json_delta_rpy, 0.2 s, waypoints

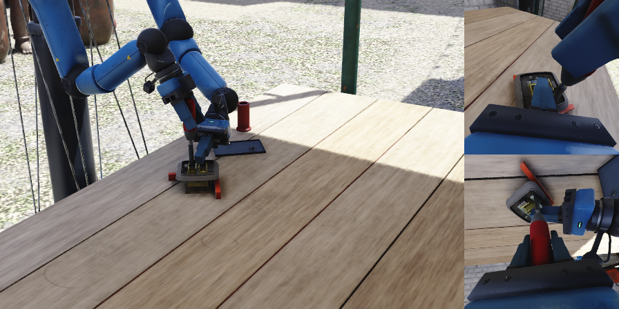R 594 -222 171, 50 7 -87, -14 99 -1, 38. L 610 -229 78, 22 -89 -39, -97 -24 0, 0. Base. Camera 1514 -1475 740, -50 77 -39, 84 54 -2

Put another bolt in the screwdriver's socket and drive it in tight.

{"right": {"position": {"x": 0.9, "y": 0.6, "z": -1.2}, "rotation": {"roll": 0.5, "pitch": 0.8, "yaw": 1.3}, "grip": 0.30}, "left": {"position": {"x": -1.4, "y": -0.3, "z": -9.1}, "rotation": {"roll": 1.0, "pitch": 0.4, "yaw": 0.1}}, "base": {"forward": 0.0, "left": -0.1, "turn_left": 0.0}}
